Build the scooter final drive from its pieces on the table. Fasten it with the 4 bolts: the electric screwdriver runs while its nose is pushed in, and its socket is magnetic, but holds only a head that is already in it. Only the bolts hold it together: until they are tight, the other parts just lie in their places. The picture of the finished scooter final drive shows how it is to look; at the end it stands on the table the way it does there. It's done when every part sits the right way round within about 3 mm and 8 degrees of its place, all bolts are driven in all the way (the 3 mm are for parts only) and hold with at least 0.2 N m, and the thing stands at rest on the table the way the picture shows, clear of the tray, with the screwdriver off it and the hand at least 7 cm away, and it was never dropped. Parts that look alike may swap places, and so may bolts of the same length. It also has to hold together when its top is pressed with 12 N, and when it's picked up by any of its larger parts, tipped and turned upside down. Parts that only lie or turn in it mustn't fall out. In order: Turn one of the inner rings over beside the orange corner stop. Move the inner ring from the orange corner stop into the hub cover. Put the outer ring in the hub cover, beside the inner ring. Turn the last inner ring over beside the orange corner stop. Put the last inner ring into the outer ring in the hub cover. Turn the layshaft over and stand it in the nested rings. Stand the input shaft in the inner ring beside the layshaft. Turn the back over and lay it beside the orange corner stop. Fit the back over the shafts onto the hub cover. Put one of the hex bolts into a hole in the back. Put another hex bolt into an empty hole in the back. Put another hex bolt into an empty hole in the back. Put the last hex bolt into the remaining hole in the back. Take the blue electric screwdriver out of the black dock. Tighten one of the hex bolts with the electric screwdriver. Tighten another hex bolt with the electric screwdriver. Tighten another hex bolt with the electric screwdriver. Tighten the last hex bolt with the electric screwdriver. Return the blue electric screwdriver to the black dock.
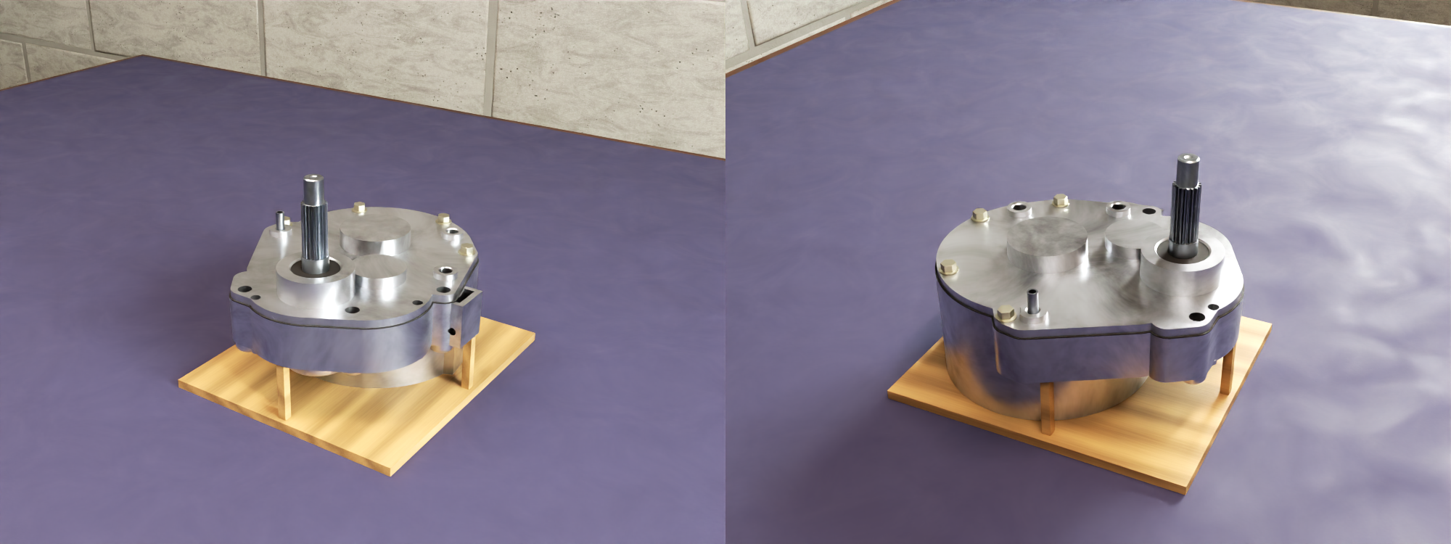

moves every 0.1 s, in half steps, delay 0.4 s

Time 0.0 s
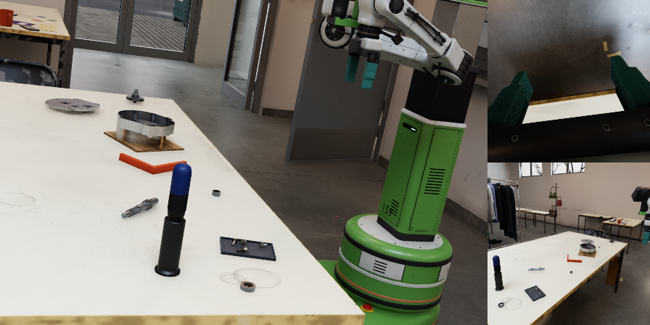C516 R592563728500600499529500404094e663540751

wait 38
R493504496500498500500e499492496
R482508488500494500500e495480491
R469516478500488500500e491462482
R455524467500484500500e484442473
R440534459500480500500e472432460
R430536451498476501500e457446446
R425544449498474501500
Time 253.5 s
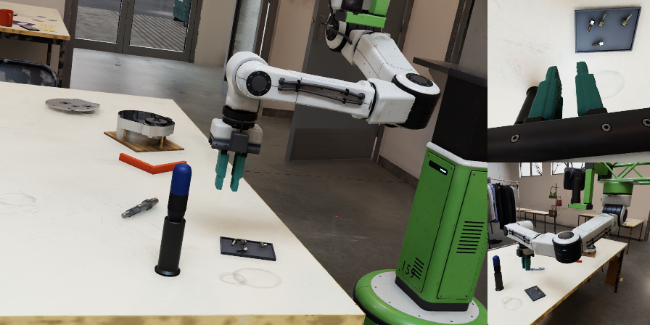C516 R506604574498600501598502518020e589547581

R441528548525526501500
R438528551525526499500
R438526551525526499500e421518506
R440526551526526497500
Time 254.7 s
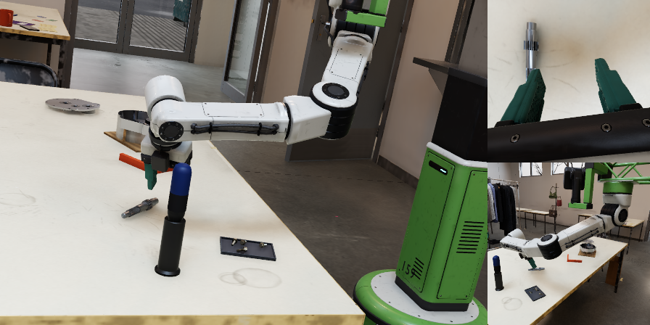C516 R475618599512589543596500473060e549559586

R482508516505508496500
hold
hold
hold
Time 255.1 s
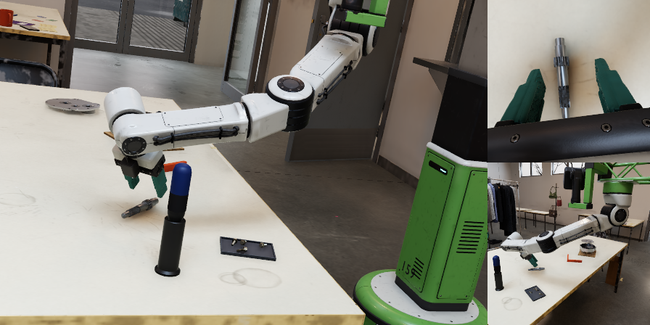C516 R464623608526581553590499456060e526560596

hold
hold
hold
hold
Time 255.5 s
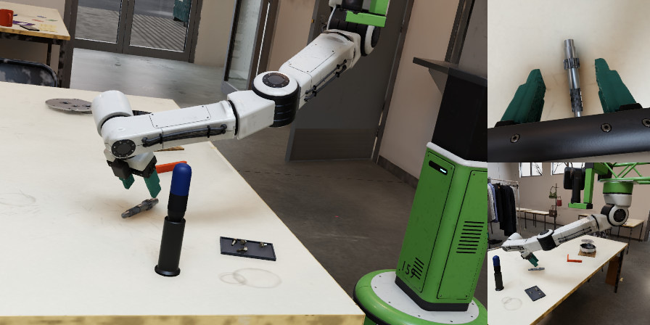C516 R463624609528579554589499454060e524560598

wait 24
R500500500502500499474
R500506500
R502514499500502500500
R502522499
R501528502
R501532502500502500500
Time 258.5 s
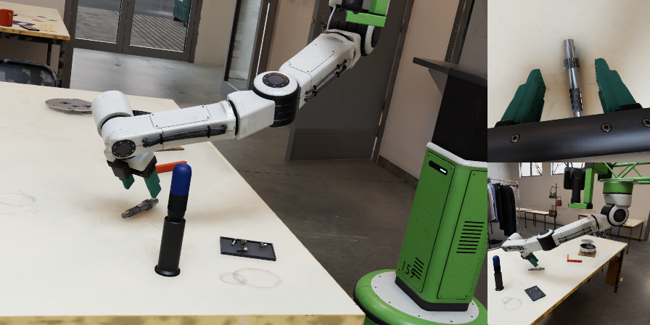C516 R462624609528579554589499455060e524560598

R502532499
R502526499
R502518499
R500510500
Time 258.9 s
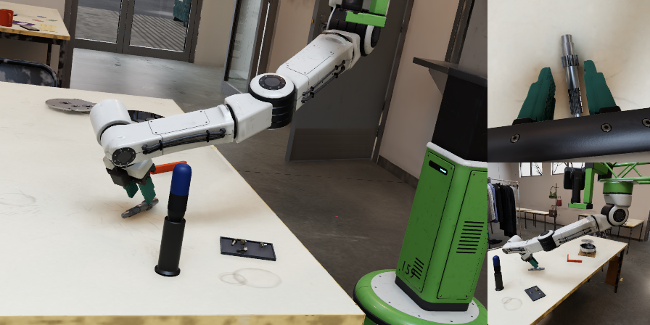C516 R463630609529579554588499453034e522562600

hold
R500502500
hold
R501500502500500500466
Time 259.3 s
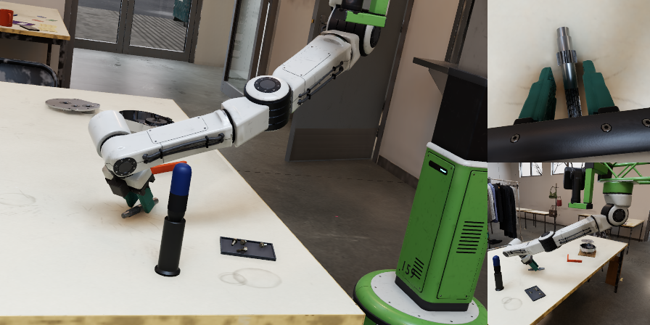C516 R463634609529579554588499453034e521564602

hold
hold
hold
hold
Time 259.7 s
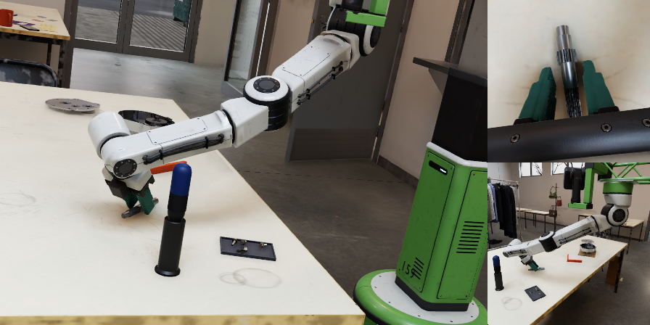C516 R463634609529579554588499453034e521564602

hold
hold
hold
hold
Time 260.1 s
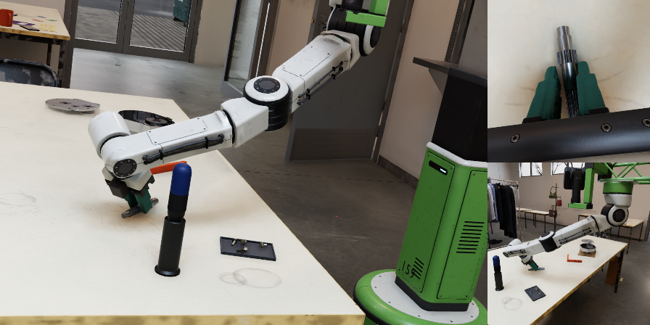C516 R463634609529579554588499453018e521564602

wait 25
R500496500
R501486502499502502500
R500472506497504503500e513486480
R502460516495508504500
R504456528491514505500
R505458540486520508500
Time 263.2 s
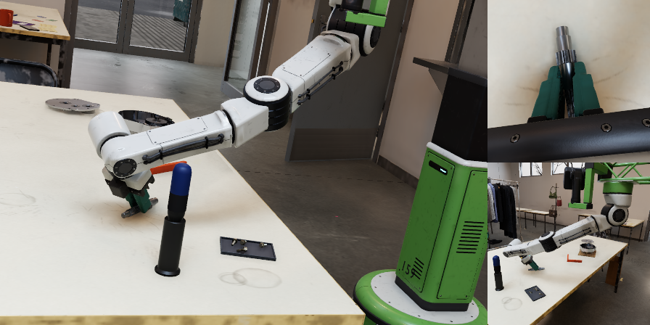C516 R463633609529579553588499452016e521564601

R504464549483524513500
R505474555482528516500
R507484560482528516500e507486490
R504488563482528516500
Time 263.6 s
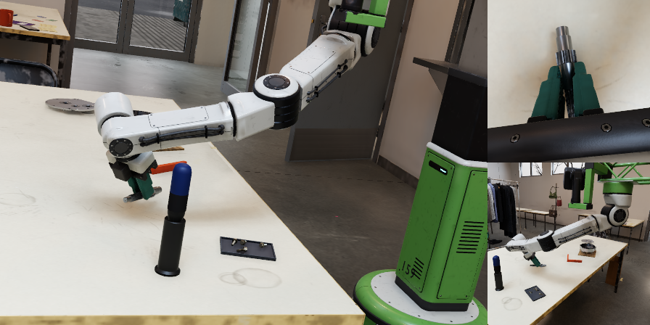C516 R463625615530584544583499444016e526560596

R504486563484528517500
R504486563485530519500
R504486563485530521500
R504488563487528520500e485486500
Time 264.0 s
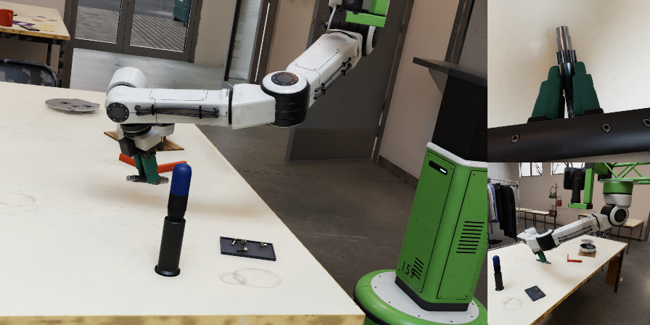C516 R464622627527593526570499429016e528557594

R504486563487528520500
R503486562488528522500
R504484563490528522500
R502484564492528523500
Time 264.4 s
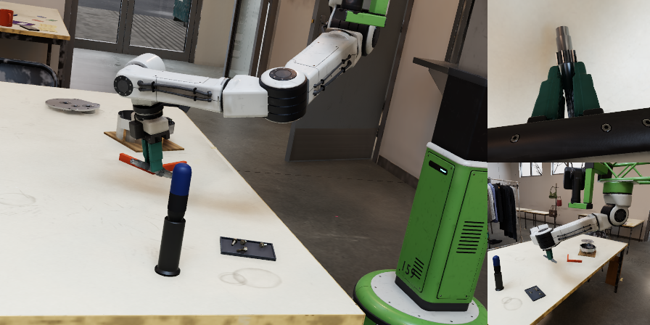C516 R465619640517598511554500416016e527555594

R500484565492530523500
R500486565493530525500e475486513
R500486566493528525500
R499488569494528524500
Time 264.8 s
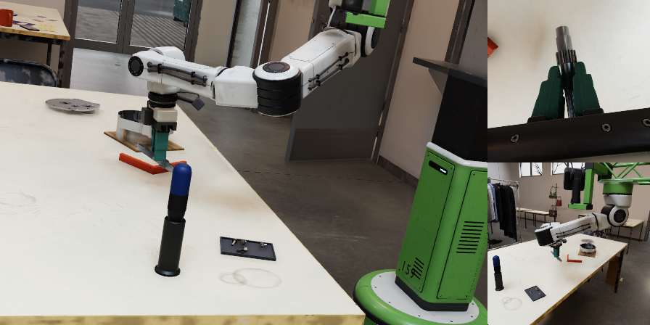C516 R465616653502600501535500406016e523553595

R499488571497528526500
R501484570499530525500
R503480568501530525500e476494517
R503482568501528525500
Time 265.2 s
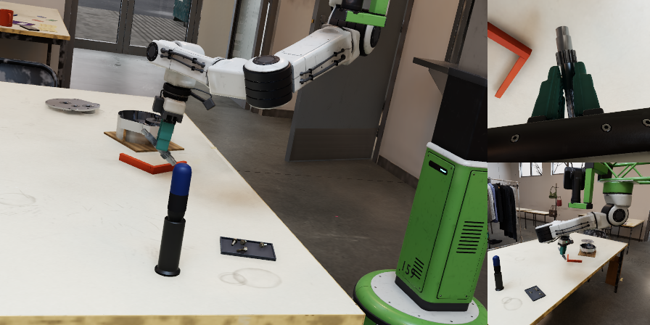C516 R465614667484599497515499401016e517552598

R501482568501528527500
R501482570503528526500
R502482572505530526500e477500521
R502482572507530525500
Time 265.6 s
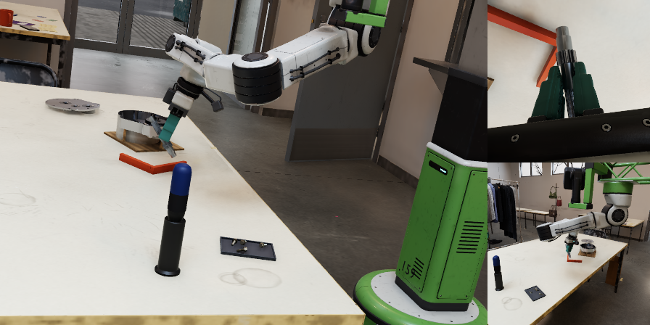C516 R465611680468595501496500400016e514551601

R501480575507530525500
R502480574509528524500
R505480576511528524500e483508521
R504478574511528524500
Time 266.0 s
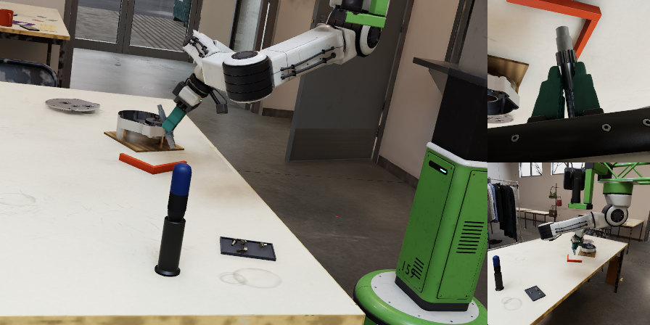C516 R465607697450586514473500404016e508552607

R506476573513528523500
R508478573514530521500
R508480571514528521500e494510514
R507484560514524519500
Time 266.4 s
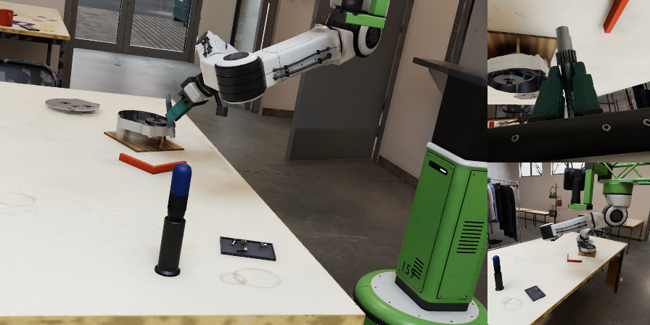C516 R466603712441575531454500411016e504554611

R506486550513520515500
R504490536509516510500
R502494522506510507500
R503496510
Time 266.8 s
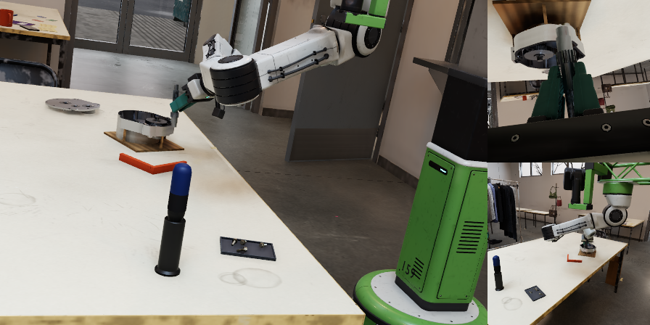C516 R467600726439563547439500421016e503556614

R501498502
hold
hold
hold
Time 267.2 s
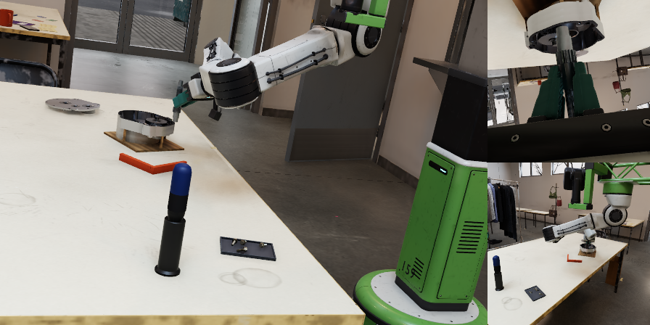C516 R468598732440556557431500427016e503558615

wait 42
R493500506
R482504516
R468510528
R457516537e472498539
R454522542
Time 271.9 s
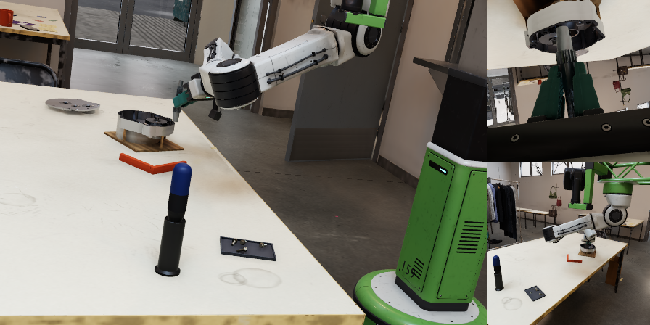C516 R468598733440556557431500427016e502558616

R455528540500500500500
R468530528
R484528515
R495522505
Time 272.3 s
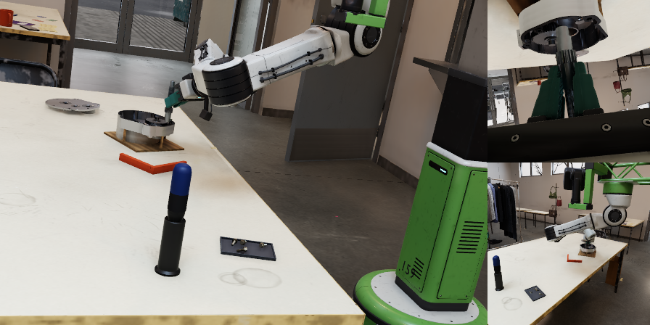C516 R461601739440556557431500427016e499559621

R499516502
R500508500
hold
hold
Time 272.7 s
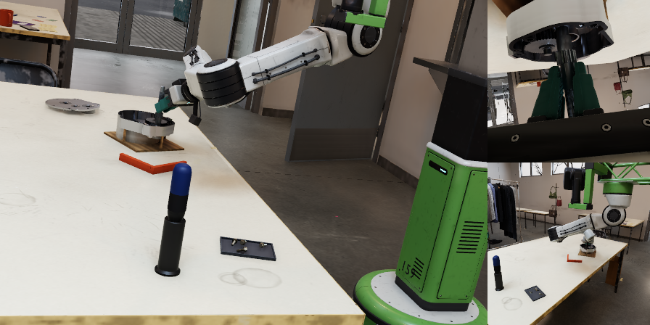C516 R455608744440557557431500427016e496562628

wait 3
R502500499
R502502499
R500504500
R500506500
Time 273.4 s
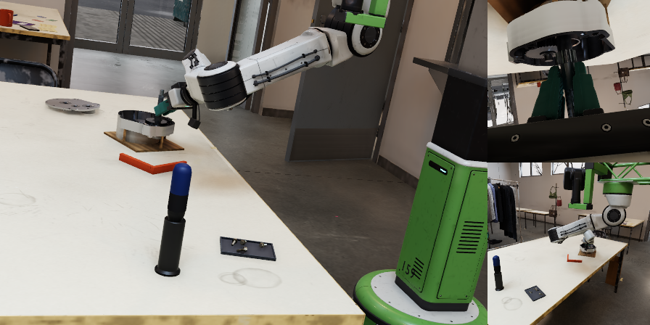C516 R455609744440557557431500427016e497563628

R501508502
R501508502
R502508501
R502506499
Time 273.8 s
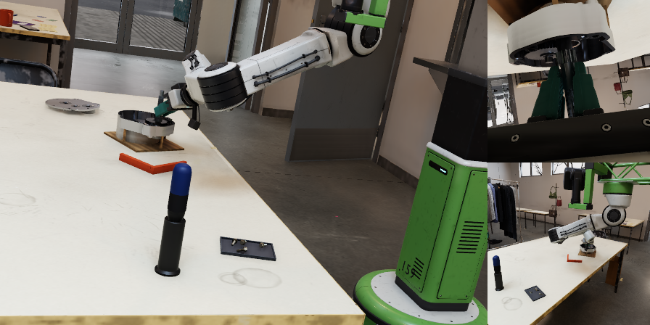C516 R455610744440556557431500427016e497563628

R500506500
R500504500
R500504500
R500506500
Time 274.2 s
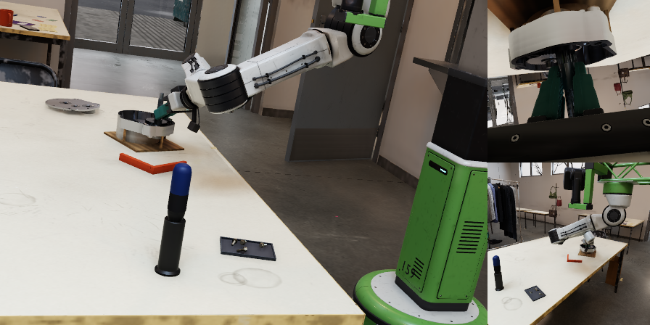C516 R455612744440557557431500427016e497565628

R500498500
hold
hold
hold
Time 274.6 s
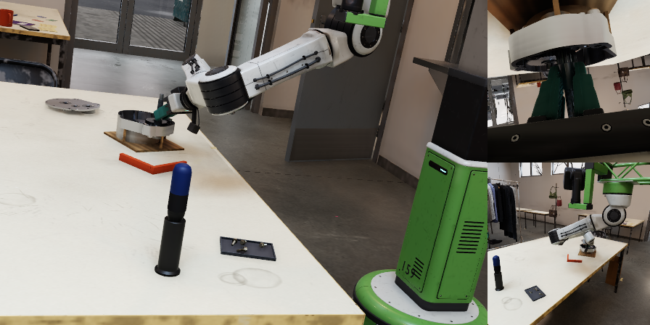C516 R455612744440556557431500427016e498565628

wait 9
R500500500
R500502500
R500504500
R500506500
R500504500
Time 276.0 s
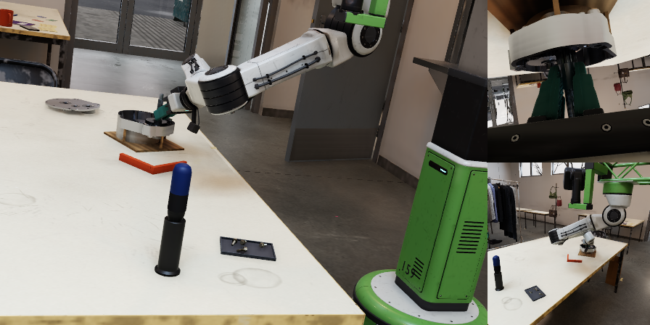C516 R455612744440557557431500427016e498565629

R502504499
R502504499
R500504500
R500502500
